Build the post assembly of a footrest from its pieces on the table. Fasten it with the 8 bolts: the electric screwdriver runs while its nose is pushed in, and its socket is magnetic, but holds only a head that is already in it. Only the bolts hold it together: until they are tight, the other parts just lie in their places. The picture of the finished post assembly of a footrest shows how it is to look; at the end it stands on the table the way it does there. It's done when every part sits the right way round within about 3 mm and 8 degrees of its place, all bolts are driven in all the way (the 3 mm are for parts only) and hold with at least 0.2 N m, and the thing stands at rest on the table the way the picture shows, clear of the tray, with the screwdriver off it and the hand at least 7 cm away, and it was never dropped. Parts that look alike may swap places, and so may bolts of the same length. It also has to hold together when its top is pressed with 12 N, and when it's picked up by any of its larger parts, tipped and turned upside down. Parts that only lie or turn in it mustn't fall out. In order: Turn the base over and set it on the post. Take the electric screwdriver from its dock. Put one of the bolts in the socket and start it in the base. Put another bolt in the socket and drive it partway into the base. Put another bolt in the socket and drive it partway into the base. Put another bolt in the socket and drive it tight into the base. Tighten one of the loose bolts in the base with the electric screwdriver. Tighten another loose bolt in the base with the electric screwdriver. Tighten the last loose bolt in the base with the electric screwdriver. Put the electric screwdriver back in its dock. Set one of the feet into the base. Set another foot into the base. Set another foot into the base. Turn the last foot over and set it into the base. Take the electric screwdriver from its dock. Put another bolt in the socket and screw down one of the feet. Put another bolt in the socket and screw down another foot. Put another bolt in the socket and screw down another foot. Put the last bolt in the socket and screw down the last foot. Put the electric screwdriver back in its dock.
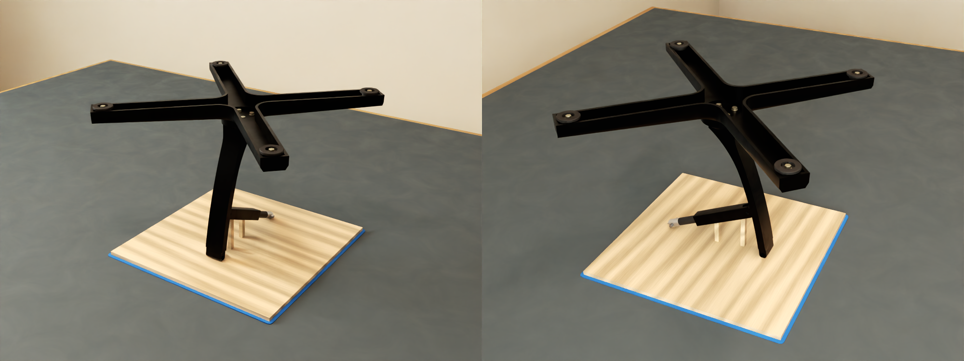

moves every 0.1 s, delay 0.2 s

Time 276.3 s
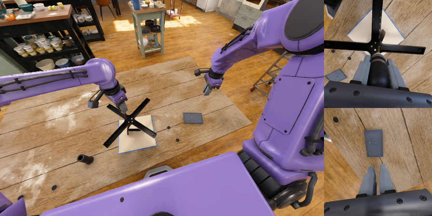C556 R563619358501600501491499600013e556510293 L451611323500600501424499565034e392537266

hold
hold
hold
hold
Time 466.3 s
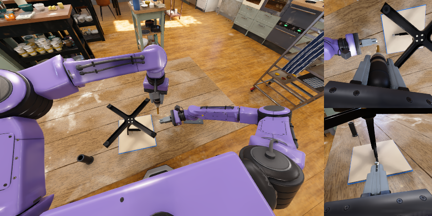C556 R495657331406533492490497600002e608595300 L494610331500600499402500518034e423545287

R497496497498501503500 L499523499
R499498498
hold
hold
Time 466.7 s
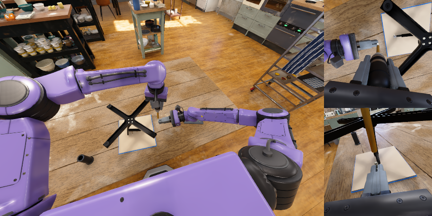C556 R494656331405529492491500600002e608596300 L494618331500600499402500518034e422549288

hold
hold
hold
hold
hold
L500499499
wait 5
L500503499
L500508497
L500512497
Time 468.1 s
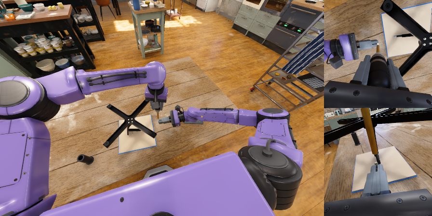C556 R494656331405529492492500600002e608596299 L494618330500600499402500518034e422549289

L500512497e499508502
L501509498
R500499500 L501507499
L501504499
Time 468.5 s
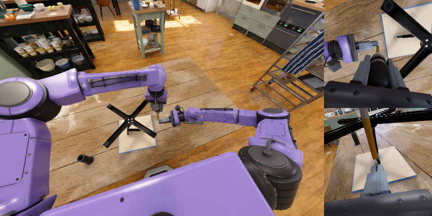C556 R494656331405529492492500600002e608596299 L494622330500600499402500518034e422551289

L500504500
hold
hold
hold
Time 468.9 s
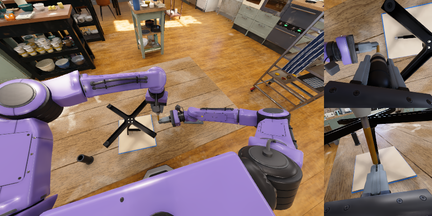C556 R495656331405530492492500600002e608596300 L494624330500600499402500518034e422552289

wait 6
L500500500500507500500
L500501500500519500500
L500501499500530500500e496513503
L500501499501537500500
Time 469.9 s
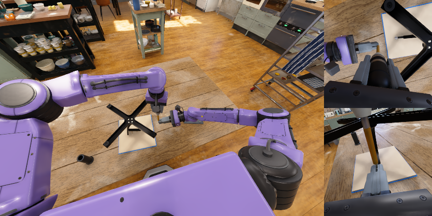C556 R494656331405530492492500600002e608596300 L494624330500600499403500525034e422552289

L500500499500539500500
L500500500500540500500e496517503
L501500500500540500500
L501500500500541499500
